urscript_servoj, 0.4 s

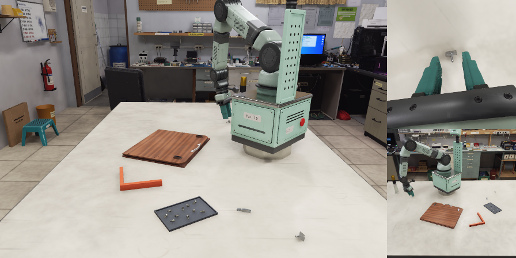R joints 10 55 -8 112 -2 26 -29, 353 -171 39, -25 -7 -97, -26 97 0, 36. Camera -596 1012 487, 67 -66 -33, -70 -72 1
servoj([0.1784, 0.9591, -0.1458, 1.9618, -0.0305, 0.4528, -0.5120])
rq_move(157)

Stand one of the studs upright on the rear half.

servoj([0.1829, 1.0141, -0.1408, 1.9365, -0.0250, 0.4244, -0.5037])
rq_move(164)
